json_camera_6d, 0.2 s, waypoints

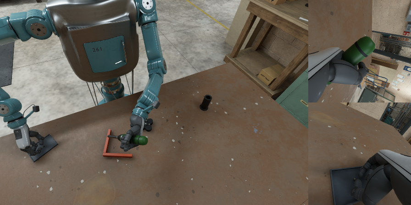R -519 208 754, 28 56 78, 10 79 -61, 2, tips 17 35 106, 18 59 108, 6 43 74. L -121 143 539, -61 25 -75, -13 -97 -22, 0, tips 35 -64 102, 20 -38 67, 5 -38 66. Base. Camera 744, 3 -61 -79
{"right": {"position": [-0.519, 0.208, 0.754], "rotation": [0.955, -0.249, -0.158, 0.105, 0.788, -0.607], "gripper": 0.002, "thumb": [0.017, 0.035, 0.106], "index": [0.018, 0.059, 0.108], "middle": [0.006, 0.043, 0.074]}, "left": {"position": [-0.121, 0.143, 0.539], "rotation": [0.779, 0.042, -0.626, -0.128, -0.966, -0.224], "gripper": 0.000, "thumb": [0.035, -0.064, 0.102], "index": [0.020, -0.038, 0.067], "middle": [0.005, -0.038, 0.066]}, "base": [0.000, 0.000, 0.000]}

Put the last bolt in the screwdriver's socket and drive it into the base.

{"right": {"position": [-0.533, 0.202, 0.744], "rotation": [0.955, -0.249, -0.158, 0.105, 0.787, -0.608], "gripper": 0.000, "thumb": [0.017, 0.038, 0.105], "index": [0.018, 0.056, 0.107], "middle": [0.006, 0.043, 0.073]}, "left": {"position": [-0.121, 0.143, 0.539], "rotation": [0.777, 0.043, -0.628, -0.130, -0.965, -0.227], "gripper": 0.000, "thumb": [0.034, -0.065, 0.102], "index": [0.021, -0.046, 0.059], "middle": [0.005, -0.048, 0.058]}, "base": [0.000, 0.000, 0.000]}
